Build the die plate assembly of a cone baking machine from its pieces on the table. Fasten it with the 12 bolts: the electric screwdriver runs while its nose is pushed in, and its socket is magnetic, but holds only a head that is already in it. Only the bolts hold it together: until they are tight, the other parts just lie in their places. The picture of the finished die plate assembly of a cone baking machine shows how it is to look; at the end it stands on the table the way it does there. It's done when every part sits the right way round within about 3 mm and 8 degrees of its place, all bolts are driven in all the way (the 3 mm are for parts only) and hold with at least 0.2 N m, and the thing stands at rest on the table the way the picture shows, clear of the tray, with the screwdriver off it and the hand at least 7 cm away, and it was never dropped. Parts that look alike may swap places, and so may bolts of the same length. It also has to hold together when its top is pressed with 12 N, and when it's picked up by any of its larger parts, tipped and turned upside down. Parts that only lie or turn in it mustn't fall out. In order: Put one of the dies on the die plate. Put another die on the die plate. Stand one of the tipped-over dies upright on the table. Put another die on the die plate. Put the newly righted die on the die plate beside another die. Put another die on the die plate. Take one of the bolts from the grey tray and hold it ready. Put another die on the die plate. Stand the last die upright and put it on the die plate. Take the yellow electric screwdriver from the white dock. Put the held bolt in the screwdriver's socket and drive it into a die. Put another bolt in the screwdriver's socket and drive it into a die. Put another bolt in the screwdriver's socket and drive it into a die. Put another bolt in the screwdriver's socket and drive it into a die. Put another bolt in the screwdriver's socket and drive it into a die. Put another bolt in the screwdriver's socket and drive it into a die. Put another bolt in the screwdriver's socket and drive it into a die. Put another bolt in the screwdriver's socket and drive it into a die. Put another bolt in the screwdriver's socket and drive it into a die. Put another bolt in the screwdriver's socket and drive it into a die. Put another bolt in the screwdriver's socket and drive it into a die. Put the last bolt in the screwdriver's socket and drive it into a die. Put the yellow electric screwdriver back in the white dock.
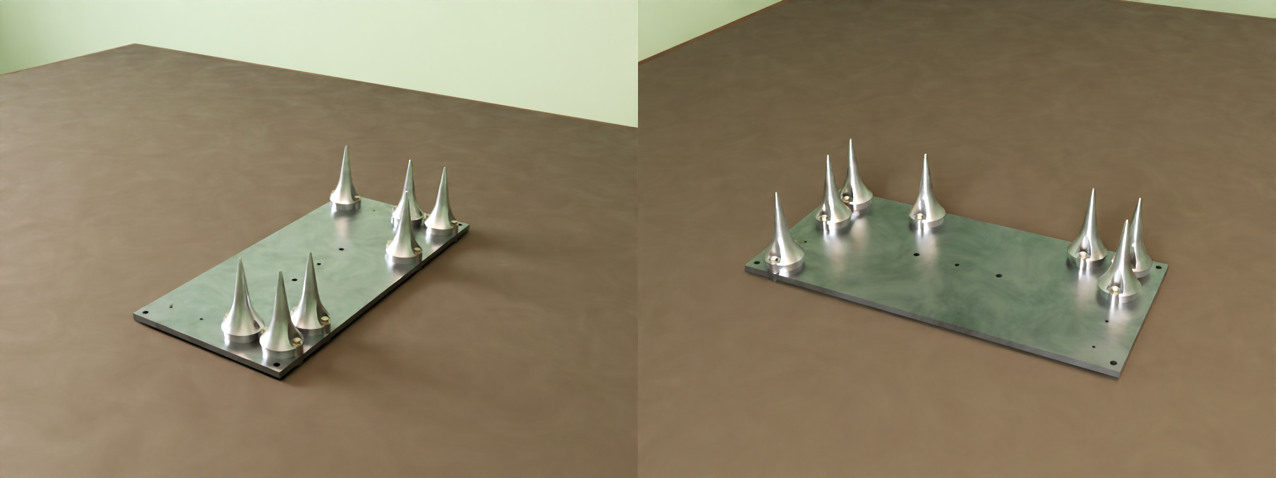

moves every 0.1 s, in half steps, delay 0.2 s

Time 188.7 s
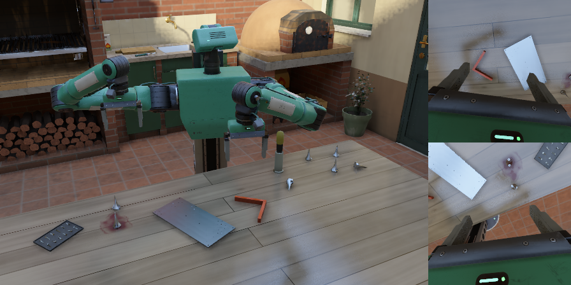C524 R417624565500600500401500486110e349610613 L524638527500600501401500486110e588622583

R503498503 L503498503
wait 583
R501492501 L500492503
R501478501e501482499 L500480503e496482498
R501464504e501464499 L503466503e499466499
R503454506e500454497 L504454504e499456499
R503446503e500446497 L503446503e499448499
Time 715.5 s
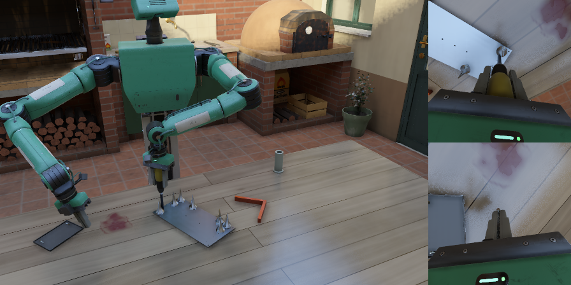C524 R386702524535594502589467468002e307620588 L445684562499600497408500540034e530604594

R566482521535554479500
R566482521536554480500
R566480518536554480500
R569480518536554480500e514510492
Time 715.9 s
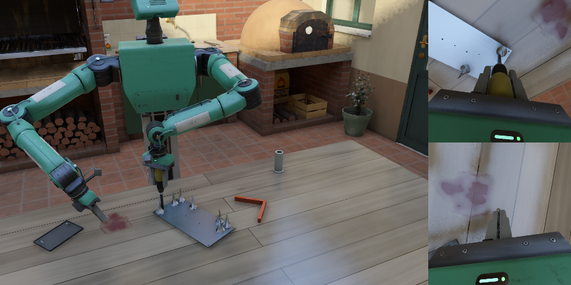C524 R401698528551586505560469426002e308623588 L445684562499600497408500540034e530604594

R569482518536554480500
R567482517536552480500
R556484513530544483500
R542486510522534488500
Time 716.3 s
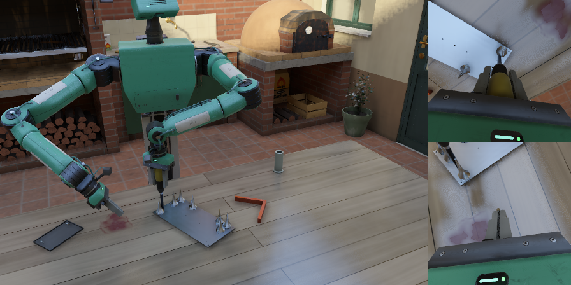C524 R416694532565576503520487403002e311625587 L445684562499600497408500540034e530604594

R525492507512520492500
R508496503
R501498501500500500500
hold
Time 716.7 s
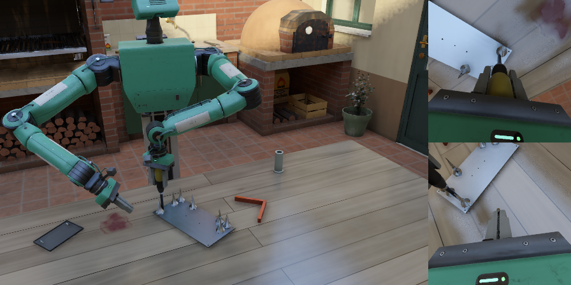C524 R423692533571570499498500400002e312627586 L445684562499600497408500540034e530604594

hold
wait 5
L503496503
L503474503
L503452503
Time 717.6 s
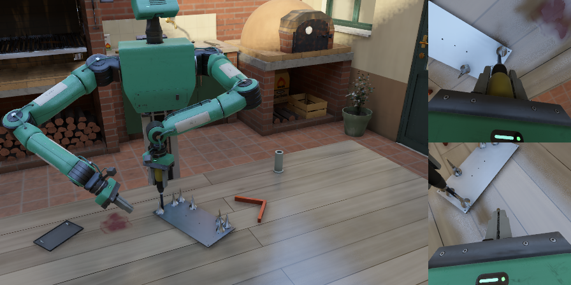C524 R423692533571570499499500400002e312627586 L445684562499600497408500540034e530604594

L503426500e506458500
Re503500497 L503422492498504507500
L502440479499510523500e538488514
Re501508499 L503460468499516534500
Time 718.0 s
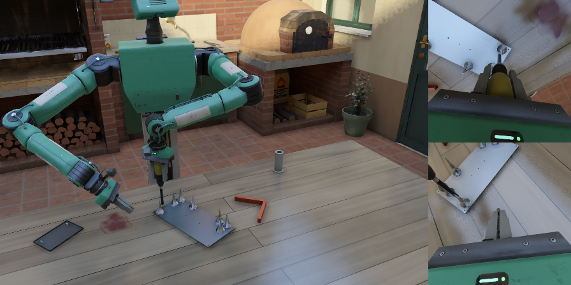C524 R423692533571570499499500400002e312627586 L445674562499600497408500540034e532598594

L503468456498520542500
L505478455495522545500
L506486454491520546500
L506482451488518546500
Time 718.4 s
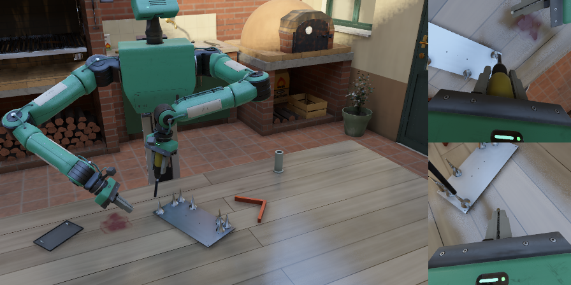C524 R423692533571570499499500400002e312627586 L445664554476597498416480550034e541598599

L504484458490520545500
L500492467491516538500
L492506477
L488512490
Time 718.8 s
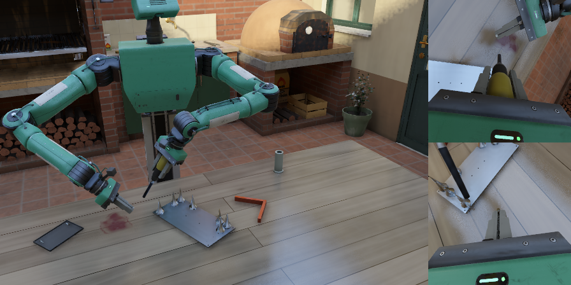C524 R423692533571570499499500400002e312627586 L446661544444583499436457564034e548612605

L490506498
L500500503499500501500
hold
hold
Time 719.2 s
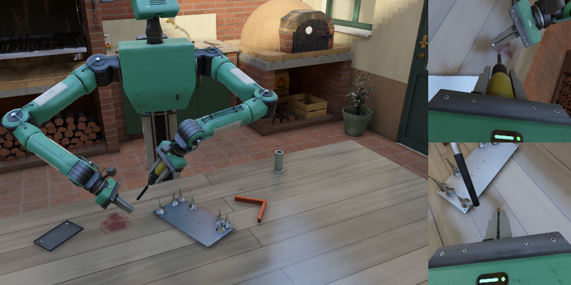C524 R423692533571570499499500400002e312627586 L444663540437578499441454566034e547617605

L501496501
hold
hold
hold
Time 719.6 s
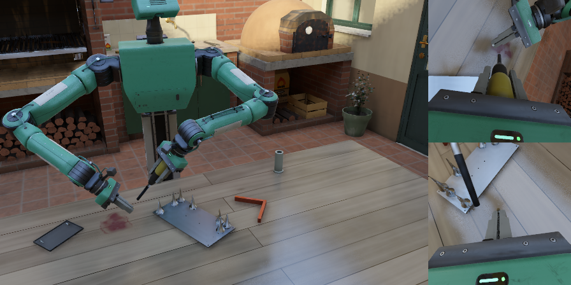C524 R423692533571570499499500400002e312627586 L444663541437577499442453567034e547617605

hold
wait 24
L501498499506494500500
L502500487514482501500
L499502479521472499500
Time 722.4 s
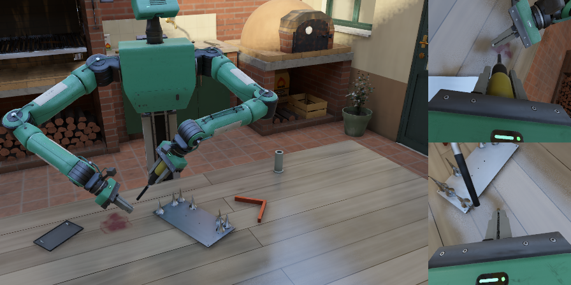C524 R423692533571570499499500400002e312627586 L444663541437577499442453567034e547617605

L498502474527464500500
L500502476525464501500
L501502483520472501500e485492490
L499502490514482501500
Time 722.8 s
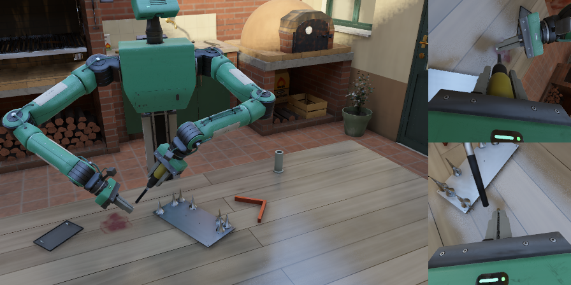C524 R423692533571570499499500400002e312627586 L444664536437578499430445546034e544617603

L497502494506490500500
R500496503 L499504499
L501500501500500500500
hold
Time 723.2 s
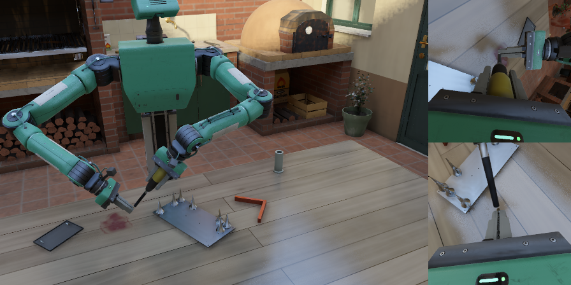C524 R423692533571570499499500400002e312627586 L443665532438578498425441528034e542616602

hold
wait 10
L500498503
L497498503
L496498504
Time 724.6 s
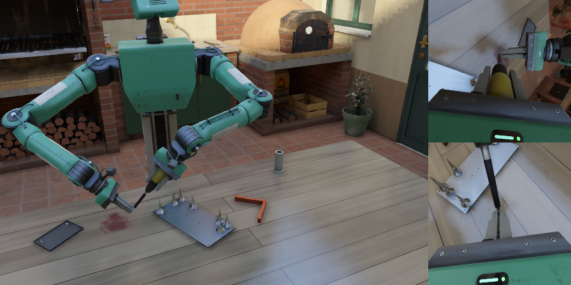C524 R423692533571570499499500400002e312627586 L443666532438578498425441528034e541616602

L497498503
L498498504
L498498504
L498498504503498500500
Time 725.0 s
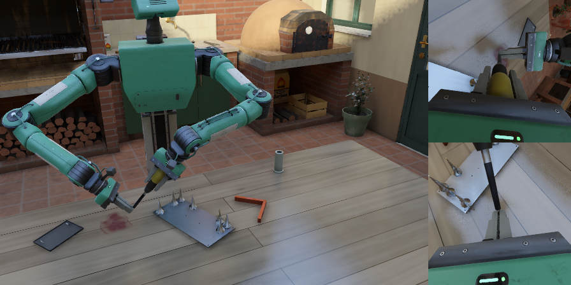C524 R423692533571570499499500400002e312627586 L442666532438578498425441528034e541616601

L500498503508492500500
L500498503504496502500
L500498503490512501500
L501496504487516501500
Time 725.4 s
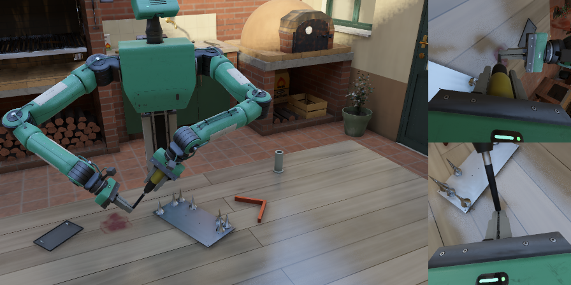C524 R423692533571570499499500400002e312627586 L442667532438579498423440524034e540616601

L503496503499502501500
L503494503506494500500
hold
L503496503501498501500
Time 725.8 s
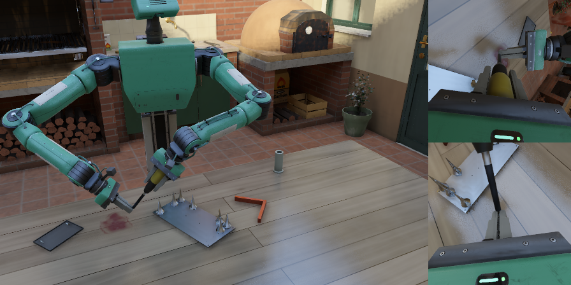C524 R423692533571571499499500400002e312627586 L442667532438578498425441531034e540617601

hold
hold
hold
hold
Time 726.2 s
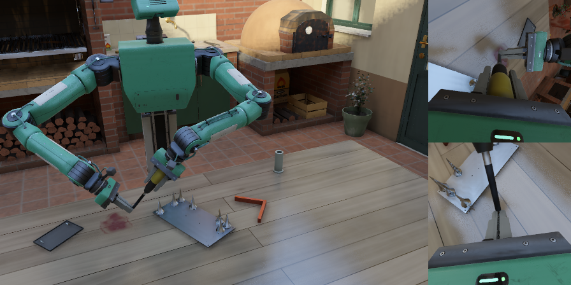C524 R423692533571570499499500400002e312627586 L442667532437578498425440528034e541617602

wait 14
R503500503500500500514
R503500503500500500512
hold
hold
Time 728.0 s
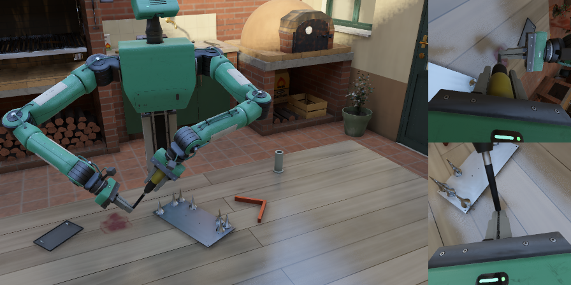C524 R423692533571570499499500400003e312627586 L442667532438578498425441528034e540617602

hold
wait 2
R499494501 L503494503
R494490503 L503492503
R491488502 L511482509
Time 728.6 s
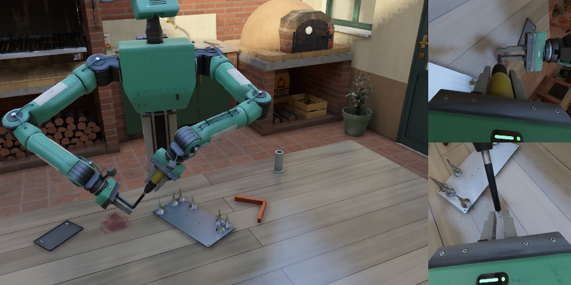C524 R423692533571570500499500400014e312627586 L442667532437578498425440528034e540617602

R491488502 L522472518499500499500
R479488501 L525474536501500486500
R462488497 L520488560500500467500e516440496
R451494497491488505500 L515500581499500455500
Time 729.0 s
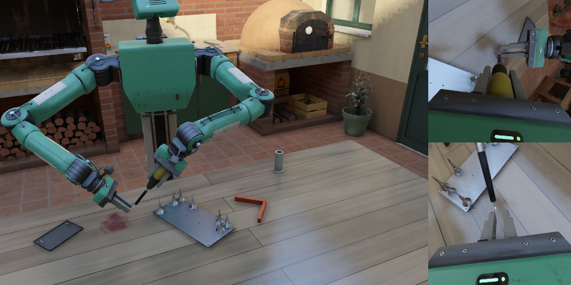C524 R421690533571570500499500400014e310626587 L445663535439579498423442528034e543615603

R451502497480468511500 L515508593501500450500
R452508495470456514500 L518510596502500452500e485436484
R452510492464450517500e500496497 L518510596502500452500
R445512491464446517500 L514516585500498456500e465458480
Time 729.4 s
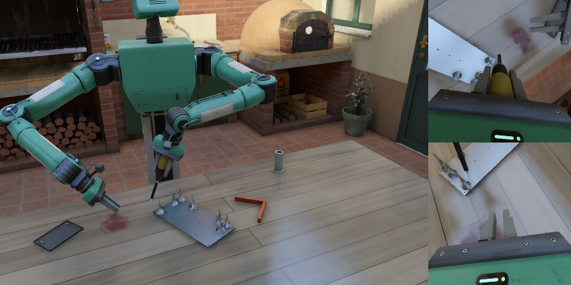C524 R410690532567574503515490402014e306623590 L448664552469595497409471528034e546601602

R438512489465446518503e500486497 L510524570500500465500
R437520490464446520500 L511540547502500479500
R438514486462446518495 L509544522
R438518489464446517500 L507546510
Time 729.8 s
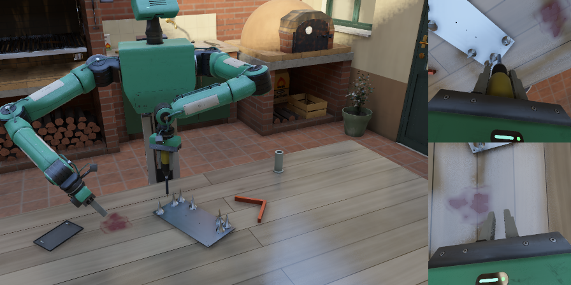C524 R397693529555584506554470422017e305622590 L451669568498600497404499528034e540591598

R435516486464446517500 L504530504
R434514488468444519500 L503514506
R435512489475442517500 L500502506
R438512489482440516500
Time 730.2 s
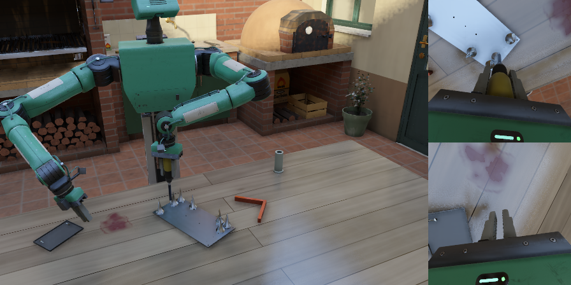C524 R383698526541591502584463461012e302620592 L453678570499600497404500527034e539596597

R438514489487436518500
R437516488488436519500
R437516488487436518500
R440514491487436518500
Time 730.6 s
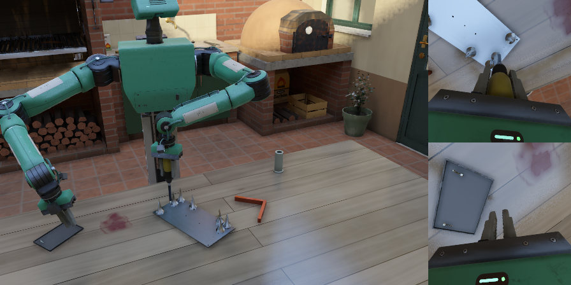C524 R368701523527596506596473509012e302619592 L452678570499600497404500527034e539596597

R441512489487436518500e505490493
R447510489487436518500
R454508488487438518500
R455512490490452515500
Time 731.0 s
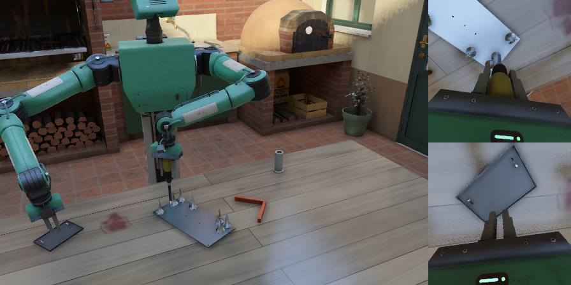C524 R355705520511599505582488556012e302617592 L452678570499600497404500527034e539596597

R455518490493470510500
R468526494496486504500
R487530501499496501500
R500522503
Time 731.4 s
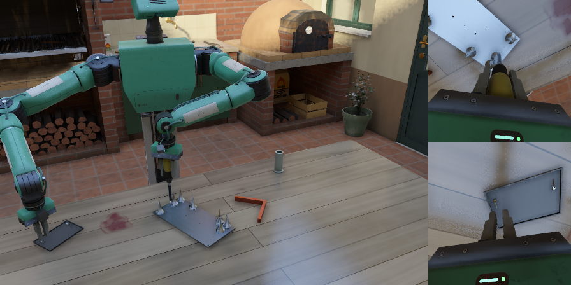C524 R345709518500600500561499579012e302617592 L452678570499600497404500527034e539596597

hold
hold
hold
hold
hold
